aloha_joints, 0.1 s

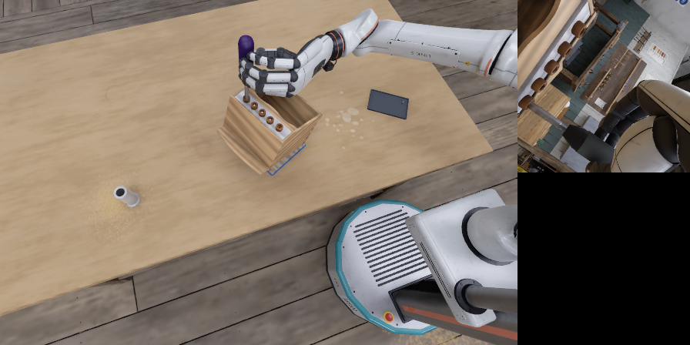R joints -26 36 79 72 84 129, 639 568 334, 51 86 -2, -86 51 -5, 30, tips 21 36 176, 30 88 178, 6 87 177, -18 87 173, -39 85 155. Torso joints 415. Base. Camera 198 706 838, 32 -14 -94, -32 -95 3
[-0.461, 0.621, 1.381, 1.253, 1.462, 2.250, 0.22, 0.021, 0.036, 0.176, 0.030, 0.088, 0.178, 0.006, 0.087, 0.177, -0.018, 0.087, 0.173, -0.039, 0.085, 0.155, 0.415, 0.000, 0.000, 0.000]

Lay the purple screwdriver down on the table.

[-0.462, 0.623, 1.386, 1.252, 1.460, 2.249, 0.11, 0.023, 0.066, 0.168, 0.029, 0.074, 0.173, 0.006, 0.078, 0.174, -0.018, 0.084, 0.172, -0.039, 0.085, 0.155, 0.415, 0.000, 0.000, 0.000]
